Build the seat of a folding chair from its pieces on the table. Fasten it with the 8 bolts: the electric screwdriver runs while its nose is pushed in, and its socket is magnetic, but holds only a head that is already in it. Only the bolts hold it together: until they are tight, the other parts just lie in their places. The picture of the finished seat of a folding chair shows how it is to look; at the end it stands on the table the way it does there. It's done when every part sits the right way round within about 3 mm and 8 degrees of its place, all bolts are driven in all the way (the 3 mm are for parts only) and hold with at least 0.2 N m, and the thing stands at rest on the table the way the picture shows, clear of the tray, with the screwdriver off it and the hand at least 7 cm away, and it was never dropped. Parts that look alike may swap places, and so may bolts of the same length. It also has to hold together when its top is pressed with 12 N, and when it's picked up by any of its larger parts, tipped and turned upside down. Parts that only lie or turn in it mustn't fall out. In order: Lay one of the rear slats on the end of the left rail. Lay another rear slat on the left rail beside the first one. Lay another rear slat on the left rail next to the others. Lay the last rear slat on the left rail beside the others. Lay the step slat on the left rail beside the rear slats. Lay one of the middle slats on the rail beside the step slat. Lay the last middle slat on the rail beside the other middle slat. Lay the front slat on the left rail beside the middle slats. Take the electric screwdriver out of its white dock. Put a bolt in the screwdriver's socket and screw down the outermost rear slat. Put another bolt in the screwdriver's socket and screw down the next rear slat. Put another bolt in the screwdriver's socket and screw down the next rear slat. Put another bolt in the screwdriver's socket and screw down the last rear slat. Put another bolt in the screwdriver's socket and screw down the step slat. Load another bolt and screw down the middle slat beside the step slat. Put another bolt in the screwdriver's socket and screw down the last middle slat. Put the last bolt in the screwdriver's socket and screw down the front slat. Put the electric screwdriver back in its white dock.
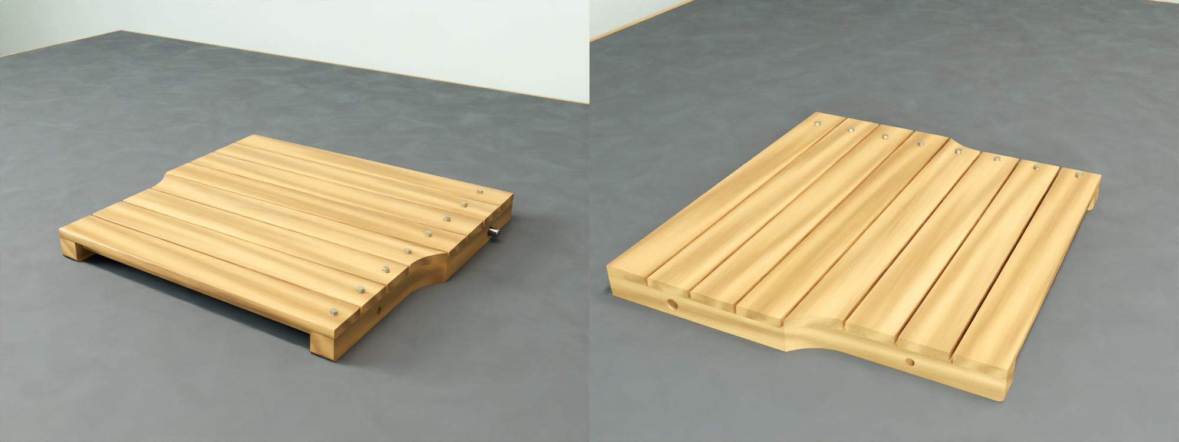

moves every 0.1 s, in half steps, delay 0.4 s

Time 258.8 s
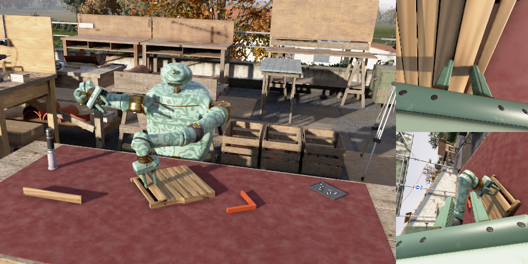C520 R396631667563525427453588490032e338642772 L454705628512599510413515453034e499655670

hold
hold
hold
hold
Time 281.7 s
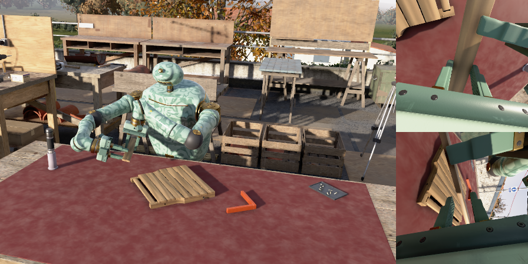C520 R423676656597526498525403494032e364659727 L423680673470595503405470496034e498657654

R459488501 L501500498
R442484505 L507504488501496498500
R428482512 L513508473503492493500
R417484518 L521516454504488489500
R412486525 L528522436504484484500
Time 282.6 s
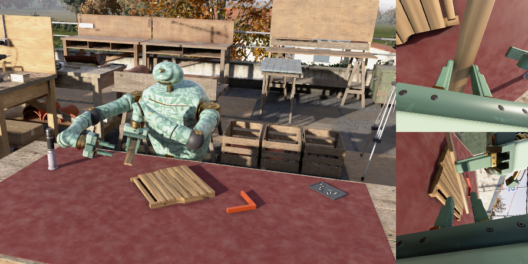C520 R399671660597526498526404494032e361654728 L427684663478597504403478487034e502656653

R489498506 L543526414502478479500
L539528414501478481500
L534532421500480483500
R502498501 L529536438500484485500
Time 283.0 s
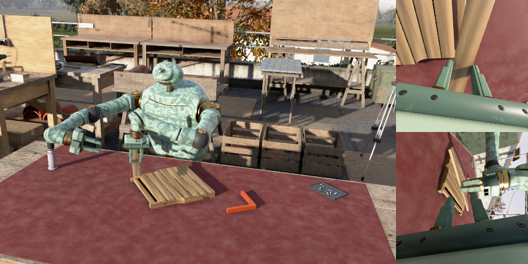C520 R389670663597526498525403494032e362652727 L435690646491599506404493472034e505654652

L520536461498490488500
L511534478498494495500
L503528493499498497500
L501520498
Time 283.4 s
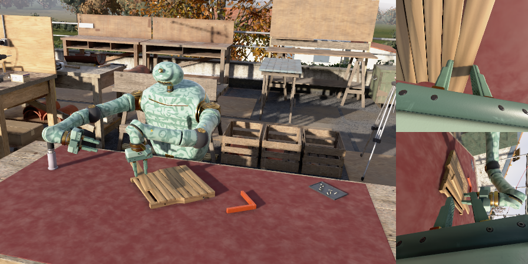C520 R388670663597526498526404494032e363652727 L444697629504600508410507457034e503655652

L500510500
hold
L499498502
hold
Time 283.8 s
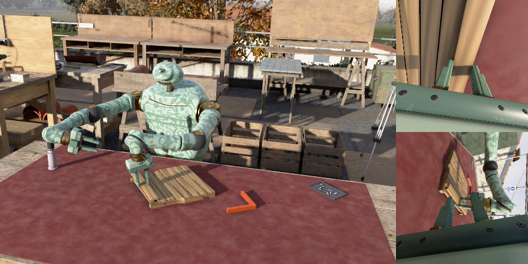C520 R388670663597526498526404494032e363652727 L446704624508599508412511454034e502658653

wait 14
L502500501
L500504500
L500508500
L499508502
L499506502499498502500
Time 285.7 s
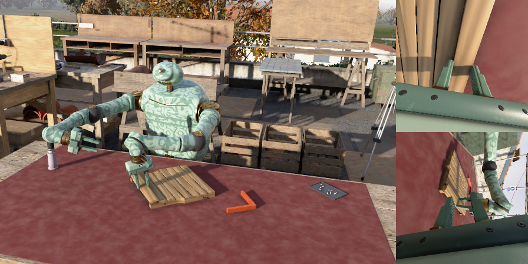C520 R388670663597526499526404494032e363652727 L446705624508599508412511454034e501659653

L502504501
L502502501
hold
hold
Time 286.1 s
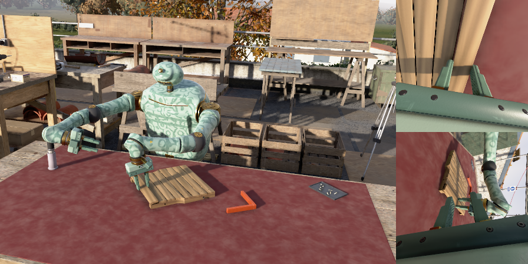C520 R388670663597526499526404494032e363652727 L446707624507599508412510453034e501660653

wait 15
L502500501
hold
hold
hold
hold
hold
hold
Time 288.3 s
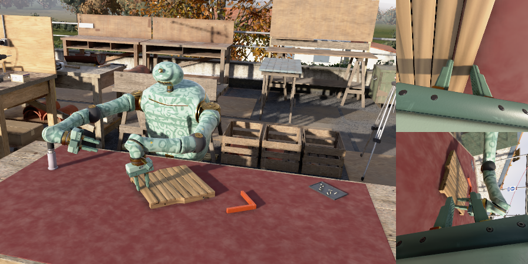C520 R388670663597526499526404494032e363652727 L446707624507599508412510453034e502660653

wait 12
L502498501
L504496501
hold
hold
L501500503
hold
hold
hold
hold
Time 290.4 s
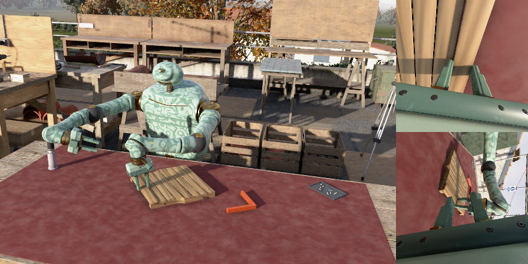C520 R388670663597526499526404494032e363652727 L446707624507599508412510453034e502660653

hold
hold
L500500500
hold
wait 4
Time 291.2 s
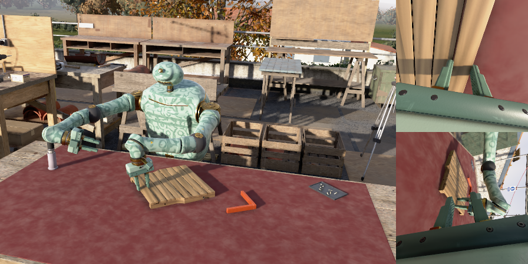C520 R388670663597526499526404494032e363652727 L446707624507599508412510453034e502660653

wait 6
L501500503500500500514
L501500503500500500509
hold
hold
hold
hold
hold
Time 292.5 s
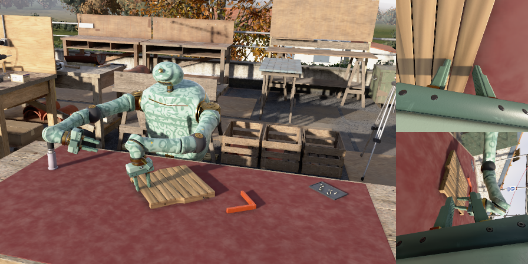C520 R388670663597526499526404494032e363652727 L446707624507599508412510453043e502661653

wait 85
R499498504497500503540 L502494501
R491500505493498508540 L502488501
R481498510487494516530 L502478501
R471500514478488528500 L502466501
R459500520471484536500 L501460503
R450498523465480544500 L501464503
R443498524463474550500 L501474503
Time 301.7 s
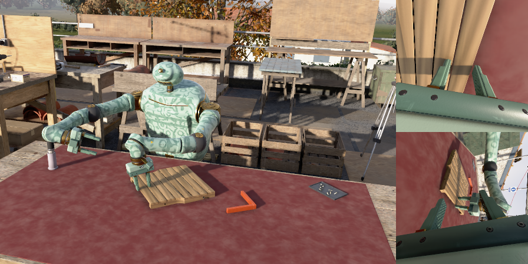C520 R386670664595532499532405500080e362650728 L446705624507599508412510453043e502659653

R443498524465470550500 L502486501
R443498524468466552500 L502494501
R440496525471464551500
R438494527473462550500
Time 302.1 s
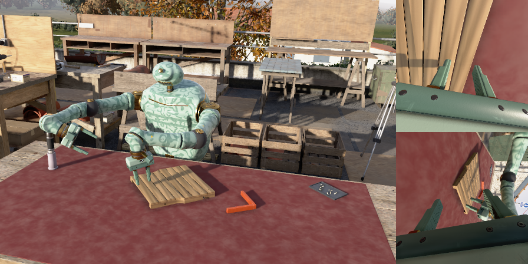C520 R376671669580560501557423529080e357641732 L446698624507599508412510453043e502654652

R436494526477458551500
R436494524483456552500 L500498500
R438490525488456551500
R438486525492454551500
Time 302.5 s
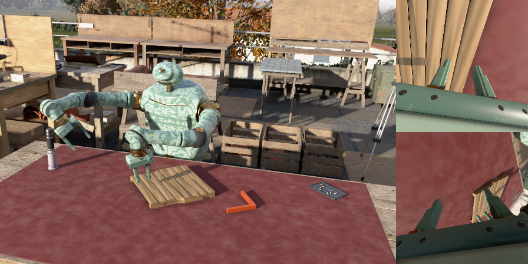C520 R362672676551586502567459561080e353631740 L447697624507599508412510453043e503654652

R436486526497454550500
R436490524499454549500
R440492521503456546500
R443494518507462542500
